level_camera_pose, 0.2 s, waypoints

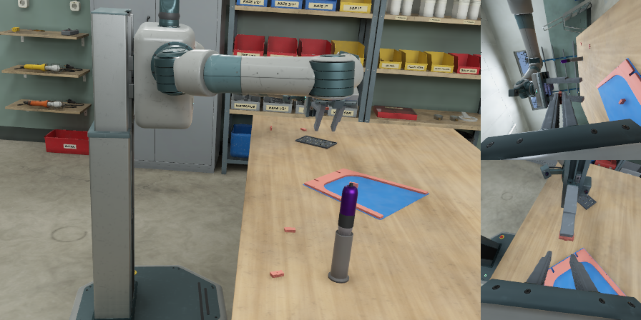R 305 445 1671, -7 86 50, 99 0 13, 46. L 301 392 1717, 12 0 -99, 0 100 0, 7. Base. Camera 632, 2 33 94, 100 -6 0
R576611668493586550599500513046 L575598679512500401500600500007 B500500500

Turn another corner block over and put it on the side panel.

R576610668493583555599500513046 L575598679512500401500600500000
